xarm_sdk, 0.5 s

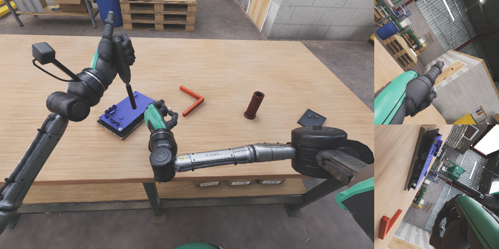R 526 -114 126, 67 -72 -18, 74 67 6, 0, tips 18 40 106, 19 54 107, 6 45 63, -10 43 56, -22 42 51. L 582 -58 320, 15 -97 17, -98 -16 -8, 0, tips 67 -95 80, 22 -42 78, 5 -37 74, -11 -36 71, -29 -44 75. Base. Head -18 42. Camera 139 -26 518, 61 -23 -76, -31 -95 4
right.set_servo_cartesian([526.4, -114.2, 125.7, 161.6, 78.9, 114.0])
right.set_gripper_position(0)
right.move_thumb(18.1, 39.6, 105.9)
right.move_index(19.0, 53.7, 107.0)
right.move_middle(6.4, 44.7, 63.2)
right.move_ring(-10.0, 43.2, 56.1)
right.move_little(-21.9, 41.8, 50.6)
left.set_servo_cartesian([582.0, -58.4, 319.6, -24.1, -79.3, 123.0])
left.set_gripper_position(0)
left.move_thumb(66.7, -94.8, 79.5)
left.move_index(22.0, -41.8, 77.8)
left.move_middle(5.0, -37.2, 73.5)
left.move_ring(-11.3, -35.7, 71.4)
left.move_little(-28.7, -44.5, 74.8)
base.move(0.0, 0.0, 0.0)
head.move(-18.1, 41.9)

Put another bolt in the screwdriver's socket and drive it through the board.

right.set_servo_cartesian([547.8, -85.8, 131.6, 231.0, 80.6, 185.2])
right.move_thumb(18.2, 50.6, 100.9)
right.move_index(23.0, 38.8, 94.0)
right.move_middle(6.3, 44.7, 63.8)
right.move_ring(-10.1, 43.3, 55.9)
right.move_little(-21.7, 41.8, 50.5)
left.set_servo_cartesian([592.3, -116.1, 357.2, -2.0, -79.7, 99.2])
left.set_gripper_position(2)
left.move_thumb(64.8, -95.2, 79.9)
left.move_index(21.8, -41.7, 74.6)
left.move_middle(5.0, -38.2, 68.5)
left.move_ring(-11.3, -36.8, 67.5)
left.move_little(-28.8, -44.3, 73.4)
